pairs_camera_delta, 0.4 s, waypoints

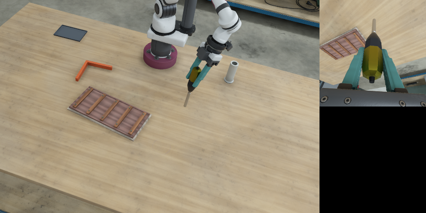R 119 -97 1121, -43 70 57, 48 71 -52, 33. Camera 1781, 9 -66 -75

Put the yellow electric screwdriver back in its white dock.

position x=+91 y=-45 z=+28 rotation rx=-3.9 ry=+10.3 rz=+12.3 grip=-10
